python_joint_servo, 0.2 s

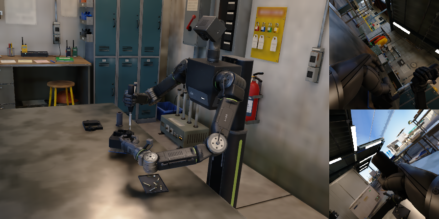R joints 28 40 -39 111 132 -28 9, 457 -15 302, -35 93 8, 93 33 16, 0, tips 31 55 85, 17 29 61, 4 28 61, -7 24 58, -17 23 57. L joints 27 25 -29 65 140 -64 -7, 533 88 159, -36 -90 24, -93 37 0, 9, tips 15 -24 90, 14 -55 92, 5 -36 62, -8 -34 55, -18 -33 50. Torso joints 712. Base. Camera 1020 1390 699, -43 -86 -28, -90 43 6
right.servo_j([0.492, 0.701, -0.679, 1.940, 2.300, -0.497, 0.149])
right.gripper.move(0.000)
right.move_thumb(0.031, 0.055, 0.085)
right.move_index(0.017, 0.029, 0.061)
right.move_middle(0.004, 0.028, 0.061)
right.move_ring(-0.007, 0.024, 0.058)
right.move_little(-0.017, 0.023, 0.057)
left.servo_j([0.473, 0.437, -0.502, 1.142, 2.448, -1.116, -0.114])
left.gripper.move(0.009)
left.move_thumb(0.015, -0.024, 0.090)
left.move_index(0.014, -0.055, 0.092)
left.move_middle(0.005, -0.036, 0.062)
left.move_ring(-0.008, -0.034, 0.055)
left.move_little(-0.018, -0.033, 0.050)
torso.move(0.712)
base.move(0.000, 0.000, 0.000)

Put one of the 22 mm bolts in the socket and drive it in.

right.servo_j([0.252, 0.820, -0.467, 2.040, 2.387, -0.533, 0.040])
right.move_thumb(0.028, 0.063, 0.080)
right.move_index(0.018, 0.037, 0.042)
right.move_middle(0.005, 0.039, 0.046)
right.move_ring(-0.009, 0.036, 0.041)
right.move_little(-0.019, 0.034, 0.039)
left.gripper.move(0.010)
left.move_thumb(0.014, -0.025, 0.090)
left.move_middle(0.005, -0.037, 0.062)
left.move_little(-0.018, -0.033, 0.049)
